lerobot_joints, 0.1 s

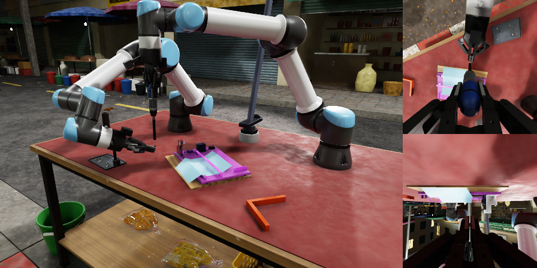R joints 3 48 67 51 60 14, 577 -141 101, -80 46 -39, -50 -87 0, 2. L joints 37 33 51 85 90 15, 556 -125 318, 0 0 -100, -38 -92 0, 29. Camera 1262 600 482, -77 -55 -31, -58 81 0
{"right_j1.pos": 2.7, "right_j2.pos": 48.1, "right_j3.pos": 66.6, "right_j4.pos": 51.2, "right_j5.pos": 60.0, "right_j6.pos": 13.9, "right_grip.pos": 2, "left_j1.pos": 37.2, "left_j2.pos": 33.0, "left_j3.pos": 51.4, "left_j4.pos": 85.0, "left_j5.pos": 90.0, "left_j6.pos": 14.7, "left_grip.pos": 34}

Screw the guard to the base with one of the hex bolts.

{"right_j1.pos": 2.8, "right_j2.pos": 48.0, "right_j3.pos": 66.9, "right_j4.pos": 51.6, "right_j5.pos": 59.8, "right_j6.pos": 14.0, "right_grip.pos": 0, "left_j1.pos": 37.2, "left_j2.pos": 33.1, "left_j3.pos": 51.2, "left_j4.pos": 84.9, "left_j5.pos": 90.0, "left_j6.pos": 14.7, "left_grip.pos": 0}
